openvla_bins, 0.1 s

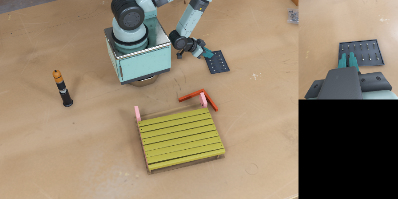R 305 -232 1675, 77 22 60, 27 74 -61, 12. Camera 1219, -5 -62 -78

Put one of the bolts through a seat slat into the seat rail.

128 128 128 128 128 128 32
